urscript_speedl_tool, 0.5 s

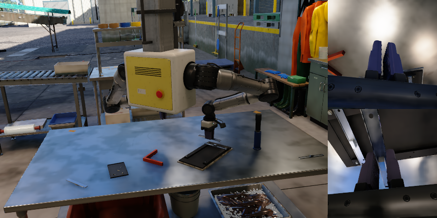R 228 705 1635, 0 100 0, -65 0 -76, 15. L -38 660 1883, 0 100 -1, 92 0 39, 8. Base. Camera 819, -2 31 95, 100 5 0

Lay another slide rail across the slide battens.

speedl(in_tool([0.000, -0.001, 0.072, 0.00, 0.00, 0.00]), a=5) # right
rq_move(254) # right
speedl(in_tool([0.000, 0.000, 0.000, 0.00, 0.00, 0.00]), a=5) # left
rq_move(231) # left
set_base([0.000, 0.000, 0.000])
